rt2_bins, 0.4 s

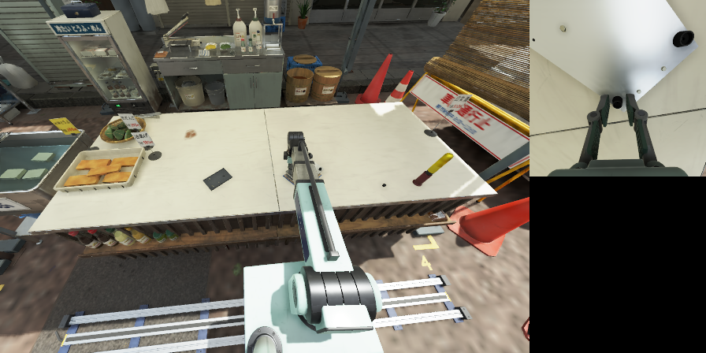R 680 -48 58, 1 -1 -100, -98 18 -1, 27. Base. Head -5 52. Camera 29 163 852, 61 -6 -79, -9 -100 0

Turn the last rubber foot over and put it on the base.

0 123 109 150 139 124 125 175 128 128 128 128 128
